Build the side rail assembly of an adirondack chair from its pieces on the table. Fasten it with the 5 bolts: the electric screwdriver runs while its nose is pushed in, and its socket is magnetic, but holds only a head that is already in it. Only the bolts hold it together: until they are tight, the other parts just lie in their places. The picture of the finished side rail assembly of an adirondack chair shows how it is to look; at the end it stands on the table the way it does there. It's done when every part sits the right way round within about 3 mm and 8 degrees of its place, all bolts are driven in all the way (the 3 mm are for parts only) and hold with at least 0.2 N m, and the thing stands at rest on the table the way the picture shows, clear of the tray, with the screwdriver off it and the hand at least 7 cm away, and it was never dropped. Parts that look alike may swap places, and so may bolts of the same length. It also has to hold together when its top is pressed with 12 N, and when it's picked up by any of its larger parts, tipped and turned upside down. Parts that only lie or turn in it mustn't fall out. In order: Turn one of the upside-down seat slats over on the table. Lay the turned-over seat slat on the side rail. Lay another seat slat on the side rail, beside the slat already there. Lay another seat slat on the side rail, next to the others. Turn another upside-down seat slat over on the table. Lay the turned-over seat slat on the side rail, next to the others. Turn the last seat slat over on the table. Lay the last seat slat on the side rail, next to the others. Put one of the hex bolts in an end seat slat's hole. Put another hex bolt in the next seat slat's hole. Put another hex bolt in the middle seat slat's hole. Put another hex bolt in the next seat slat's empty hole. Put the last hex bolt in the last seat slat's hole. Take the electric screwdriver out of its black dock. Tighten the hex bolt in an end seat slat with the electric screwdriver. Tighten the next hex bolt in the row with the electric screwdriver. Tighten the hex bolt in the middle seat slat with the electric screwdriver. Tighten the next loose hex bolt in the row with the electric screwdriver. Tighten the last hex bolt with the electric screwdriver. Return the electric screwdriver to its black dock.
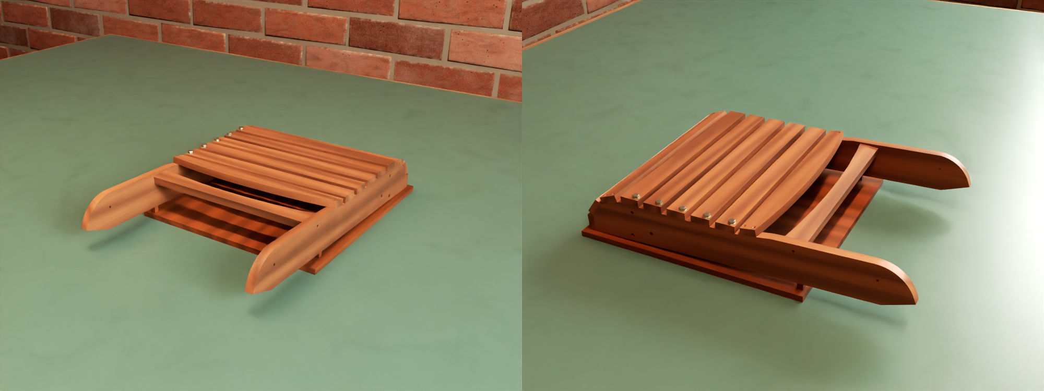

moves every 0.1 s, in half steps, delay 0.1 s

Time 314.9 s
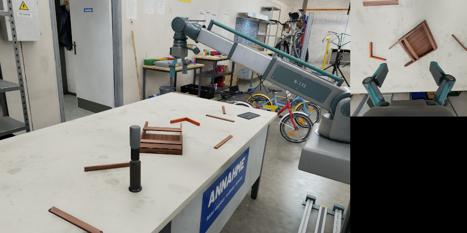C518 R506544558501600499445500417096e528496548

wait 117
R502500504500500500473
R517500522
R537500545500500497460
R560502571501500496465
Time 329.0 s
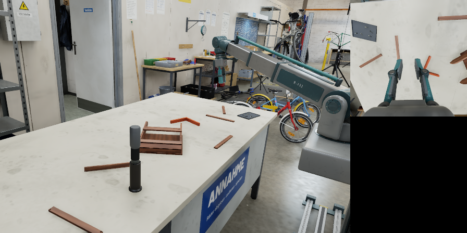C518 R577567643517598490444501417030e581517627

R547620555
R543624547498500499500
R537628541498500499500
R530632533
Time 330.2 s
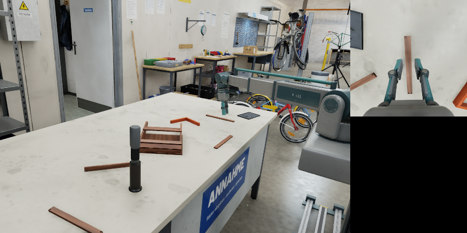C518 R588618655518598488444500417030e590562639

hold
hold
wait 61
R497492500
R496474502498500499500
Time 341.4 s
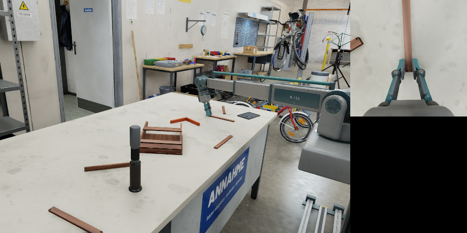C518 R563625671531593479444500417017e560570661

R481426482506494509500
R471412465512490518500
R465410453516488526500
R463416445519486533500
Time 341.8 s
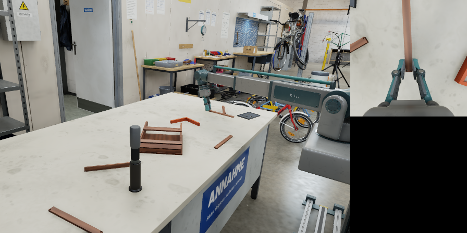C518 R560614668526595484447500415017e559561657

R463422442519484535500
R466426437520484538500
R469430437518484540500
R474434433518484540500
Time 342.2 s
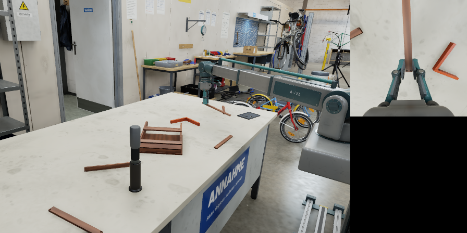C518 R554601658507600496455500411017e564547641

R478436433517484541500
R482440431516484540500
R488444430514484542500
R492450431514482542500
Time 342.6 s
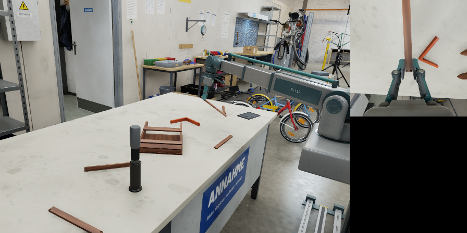C518 R550589645481598507464500407017e576537621

R497452432514482542500
R501454432513482544500
R506458433512484545500
R507464434511484544500
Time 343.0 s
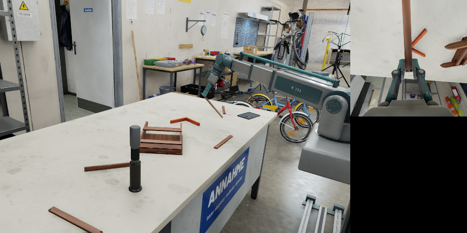C518 R550582634457589511474500403017e589535607

R510468436509484546500
R514474442508482545500
R519478445508482545500
R521482449507482546500
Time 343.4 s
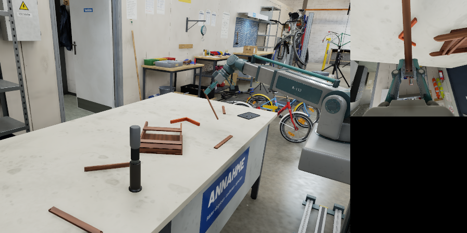C518 R552577624435575510484499401017e602538597

R525488451507484546500
R525492454504484547500
R527498458502484546500
R528504461502482546500
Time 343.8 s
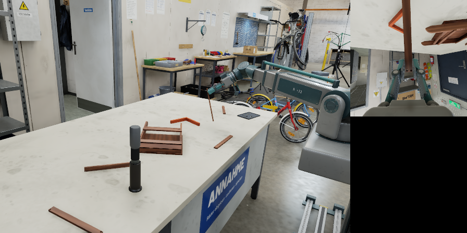C518 R556575616417555505493499400017e615547591

R528508464502482546500
R527514468499482546500
R525520471498482545500
R524528476497482547500
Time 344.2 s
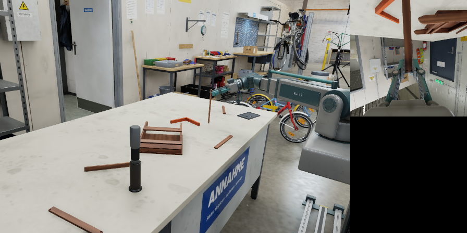C518 R561577611405531496504499400017e624559590

R523532477497482547500
R523538482495482545500
R519542484494484543500
R515546489495486535500
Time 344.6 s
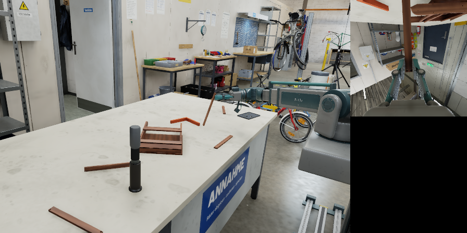C518 R565583607401505486514499401017e629576592

R510546492495488528500
R508538496496492519500
hold
R501510498499498504500
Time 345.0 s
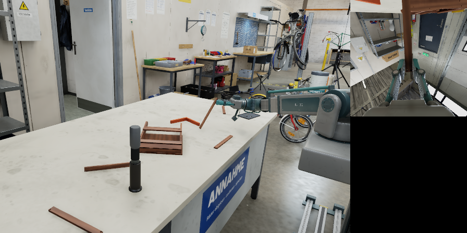C518 R566590606402492481519499402017e629588594

hold
hold
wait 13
R502502501501500498509
R510508502502500490500
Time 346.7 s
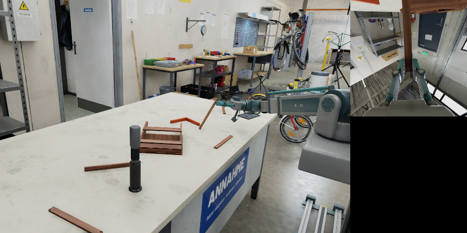C518 R566590606402491481519499402017e629589594

R519514504504500481500
R530520506506500467500
R536524508509500460500
R537528509511500454500
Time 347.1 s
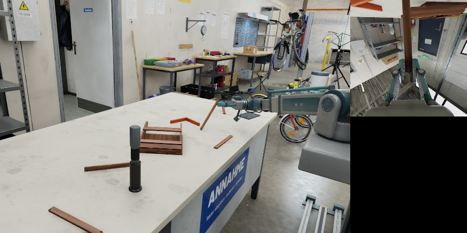C518 R569592607402503481519499402018e633584595

R537528509510500451500
R537530509510500451500
R536532508510500451500
R533534509510500451500
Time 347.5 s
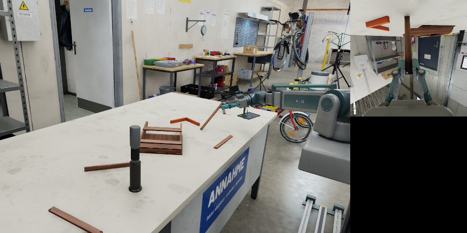C518 R576596608406530482519500402018e636575595

R531534507510500451500
R529534508510500451500
R527536507510500451500
R525536506510500451500
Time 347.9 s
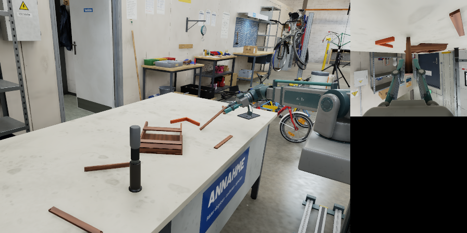C518 R580601609417553483519500402018e635569595

R524538504510500451500
R521540505510500451500
R519542504510502451500
R515542503510500451500
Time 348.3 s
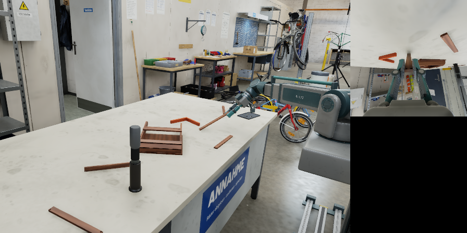C518 R585608610437577487519500402018e628563594

R512542504510500451500
R510542502510500451500
R508544503510500451500
R506544502512500452500
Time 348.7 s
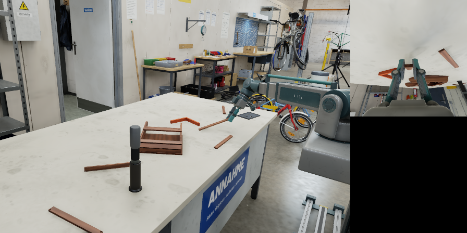C518 R587615610458590491519500402018e621562593

R504544501512500452500
R503542500511500454500
R500540500510500458500
R499532502507500466500
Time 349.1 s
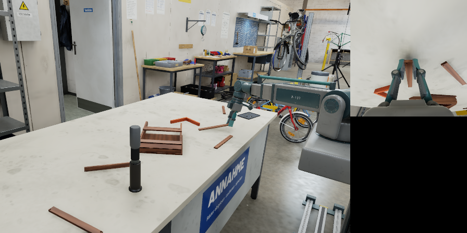C518 R587623610487599498519500402018e607565590

R497524500506500475500
hold
R498506499502500494515
R500502500500500497511
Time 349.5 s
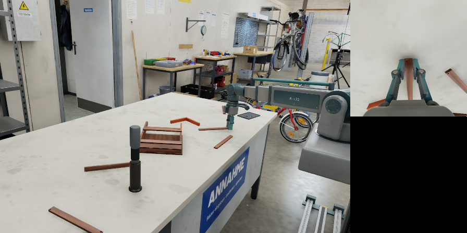C518 R587627611500600501519500402018e601568589

hold
R500500500500500500500
hold
hold
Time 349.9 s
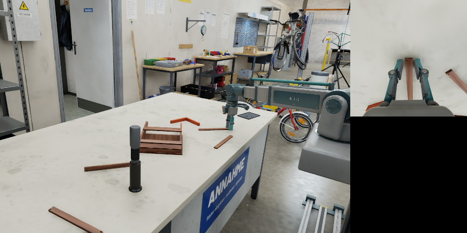C518 R587627610501600500519500402029e601568589

hold
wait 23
R500490500
R498478499
R479472495
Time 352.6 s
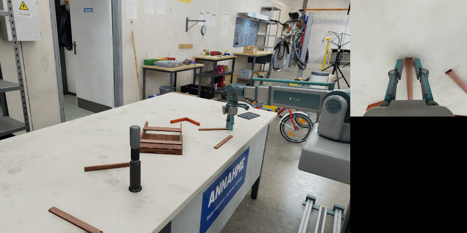C518 R587626610501600501519500402029e601567589

R455478491
R428488484
R409496480
R406500480
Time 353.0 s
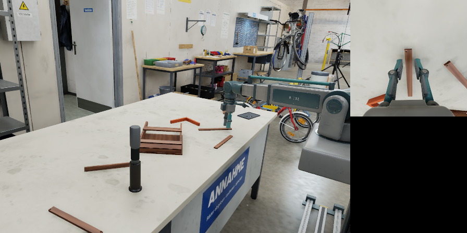C518 R579623609501600501519500402029e592564588

R417504483
R442512489
R466524493
R485524497
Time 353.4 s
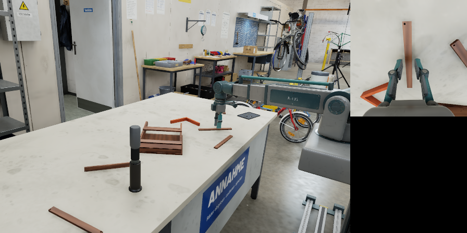C518 R567624606501600501519500402029e582566587

hold
hold
hold
R500500500500500500497
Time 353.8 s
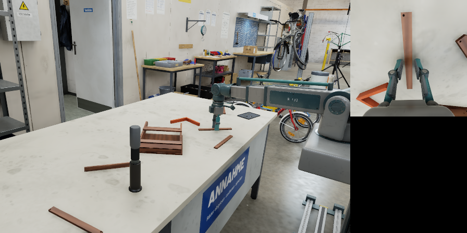C518 R566626606501600501519500402029e582568587

hold
R500500500500500500493
hold
R500500500500500500493
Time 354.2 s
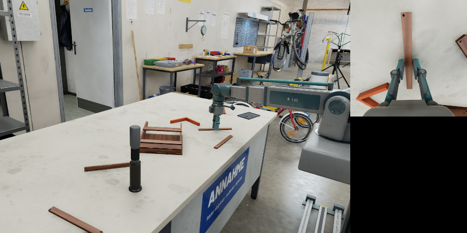C518 R566626606501600501519500402022e582568587

hold
hold
hold
R500500500500500500496
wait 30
R498480499
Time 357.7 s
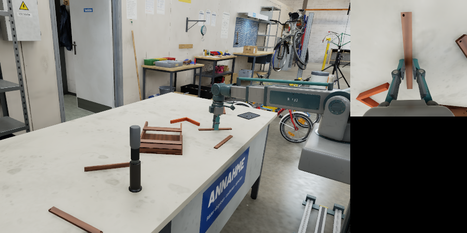C518 R566626606501600501519500402018e582568587

R495454497
R480424486501502498500
R460406474503504500500
R435408457504506498500
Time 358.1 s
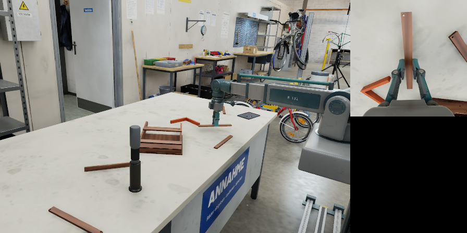C518 R563616604501600501519501402018e579559585

R415420443507508497500
R401440433507508497500
R390458427507508497500
R386476425508510499500
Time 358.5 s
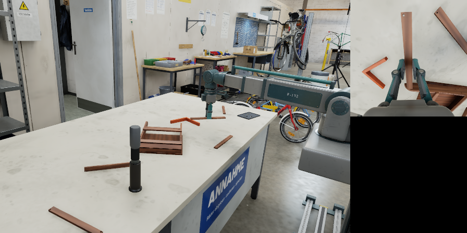C518 R548605594503600505514505401018e565549575

R382490424508510499500
R383496423509510501500
R383498423509510501500
R382498422510510502500
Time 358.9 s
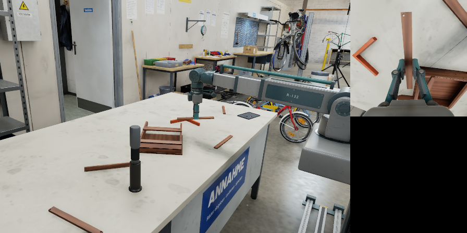C518 R528604582504599510508510401018e548548563

R382500422510510502500
R379500422509508504500
R380500423508508506500
R382504424508508506500
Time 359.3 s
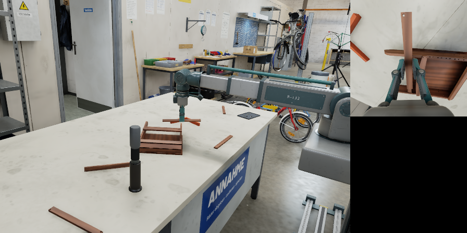C518 R508603569504599516503516401018e530549550

R388510426508510506500
R403522437507508505500
R422532448
R451542465
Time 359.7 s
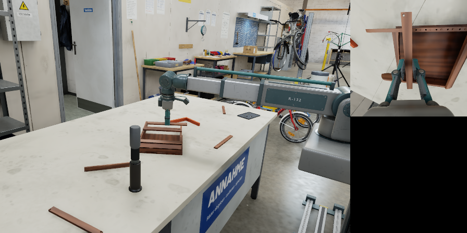C518 R492606558502598520498520402018e515551539

R474546482
R490536493
R498522499
hold
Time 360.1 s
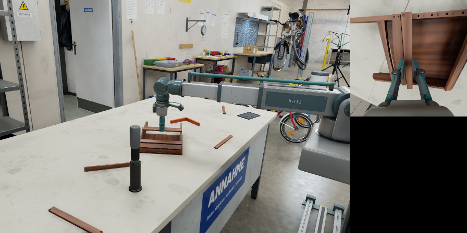C518 R488613556502598520498520402018e512557537

hold
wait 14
R500502500
R500504500499500502500
R500506500
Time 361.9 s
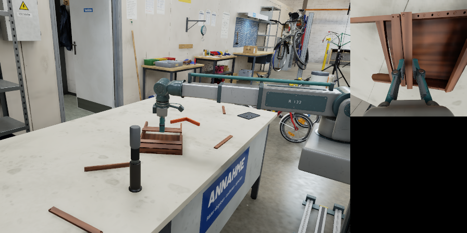C518 R489613556502598519498520402018e512557537

R500508500
hold
R498506499
hold
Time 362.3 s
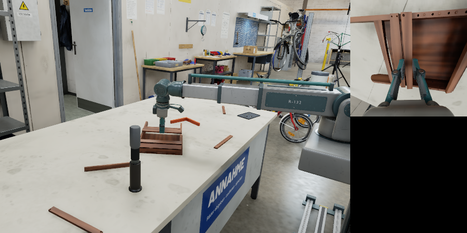C518 R489614556501598519498519402018e512558537

hold
hold
R500500500
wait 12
R500500500500500500514
R500500500500500500506
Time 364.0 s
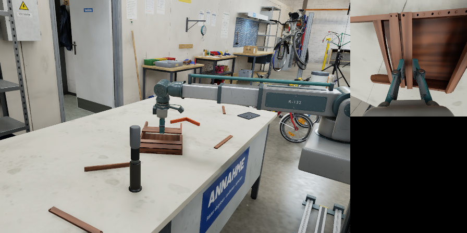C518 R488614556501598519498519402018e512558537

hold
hold
hold
hold
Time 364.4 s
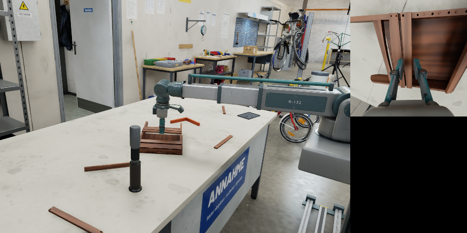C518 R488614556501598519498519402024e512558537

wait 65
R498490499
R498472496
R490458476498498499503
R479454443495494497500
R467462408495490494504
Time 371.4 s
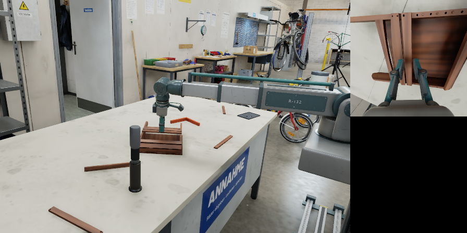C518 R488610554501598519498519402024e511553535

R458472382493488493500
R454482370491488491500
R453490365491488489500
R452496363491486489500
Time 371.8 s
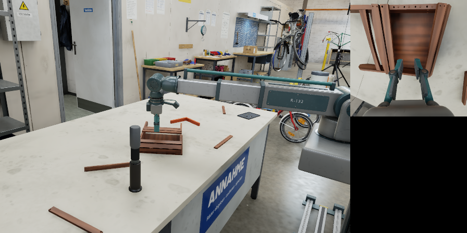C518 R481605535504599515505515401028e502550519

R450500362491486489500
R449500364492486490505
R448500366492486490500
R448500366492486490500
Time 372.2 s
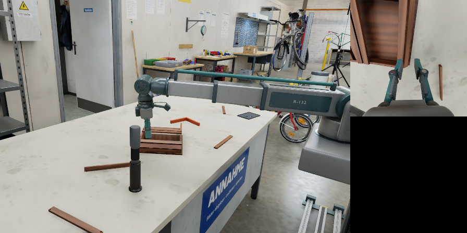C518 R472605513510599511514510401031e491550502

R448500366492486490496
R449498364494486488500
R449498361494486488500
R451500365494486488500
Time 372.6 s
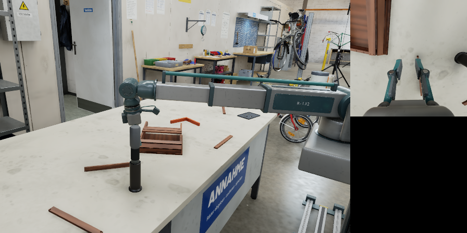C518 R465605494514599509521506402029e482550488

R454500377494488491500
R462504398496490492500
R470506420496494495500
R480508445
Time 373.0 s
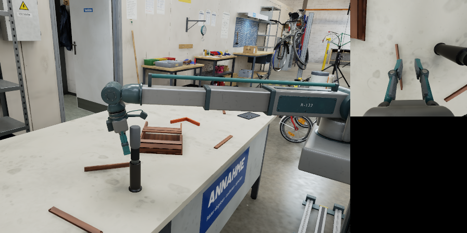C518 R456605471520598507529501404030e470550468

R489506470498498499500
hold
hold
hold
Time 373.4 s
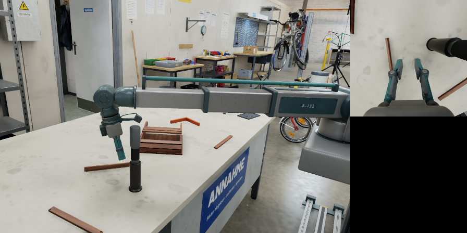C518 R454606466521598507530500405030e468551465

hold
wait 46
R496498509
R492494526
R482492553
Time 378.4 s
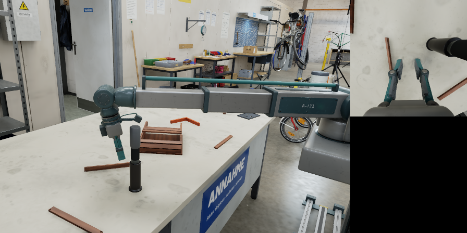C518 R454606467521598507530500405030e468551466

R473494584
R463496611
R459498625
R457502631
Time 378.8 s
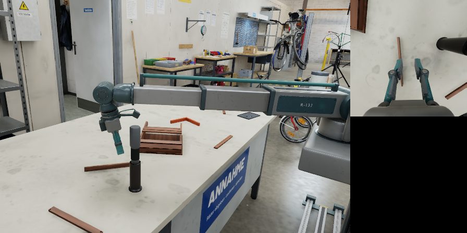C518 R449605481521598507530500405030e462550480

R457510631
R460526623
R465546610
R474560582
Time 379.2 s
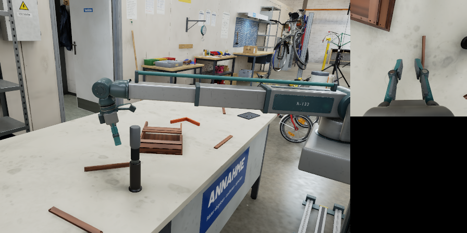C518 R443607502521598506530500405030e456553499

R483568549
R493558524
R497536508
hold
